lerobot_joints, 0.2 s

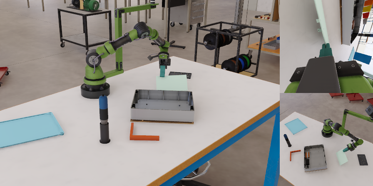R joints -49 58 46 85 -109 130 25, 201 360 71, 46 -58 -67, 42 -52 74, 1. Camera 1523 -1155 803, -65 65 -39, 71 71 0
{"j1.pos": -49.4, "j2.pos": 57.6, "j3.pos": 46.1, "j4.pos": 84.6, "j5.pos": -108.9, "j6.pos": 130.1, "j7.pos": 24.7, "grip.pos": 1}

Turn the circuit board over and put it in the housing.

{"j1.pos": -49.5, "j2.pos": 55.5, "j3.pos": 45.9, "j4.pos": 84.6, "j5.pos": -108.1, "j6.pos": 130.8, "j7.pos": 23.0, "grip.pos": 3}
